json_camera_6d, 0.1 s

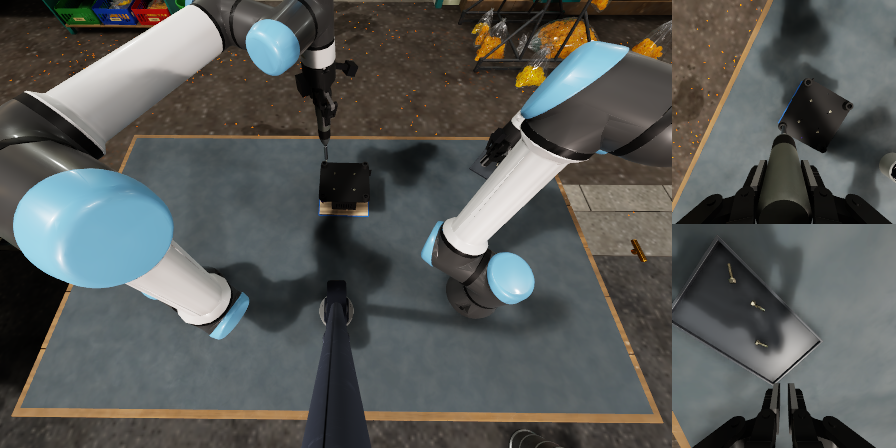R 558 -238 970, -26 53 81, 5 84 -53, 8. L -35 -295 703, 2 42 91, 46 80 -38, 36. Camera 842, 0 -43 -90
{"right": {"position": [0.558, -0.238, 0.970], "rotation": [0.963, 0.100, 0.250, 0.051, 0.845, -0.533], "gripper": 0.008}, "left": {"position": [-0.035, -0.295, 0.703], "rotation": [0.886, -0.430, 0.175, 0.464, 0.799, -0.383], "gripper": 0.036}}

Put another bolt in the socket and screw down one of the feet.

{"right": {"position": [0.571, -0.240, 0.975], "rotation": [0.960, -0.061, 0.274, 0.193, 0.853, -0.485], "gripper": 0.009}, "left": {"position": [-0.040, -0.293, 0.707], "rotation": [0.886, -0.427, 0.184, 0.464, 0.800, -0.380], "gripper": 0.027}}
